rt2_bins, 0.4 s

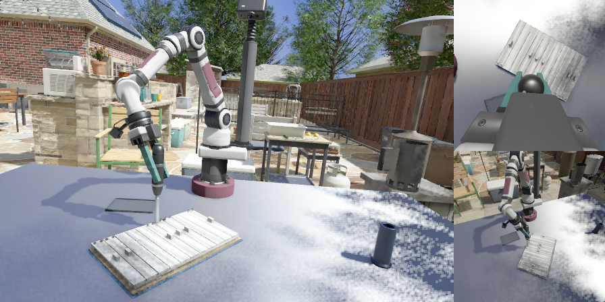R 344 -124 158, 13 42 -90, 95 -30 0, 31. Camera 1064 57 396, -98 -1 -21, -3 100 7

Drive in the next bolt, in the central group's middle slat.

0 128 127 128 129 128 128 255
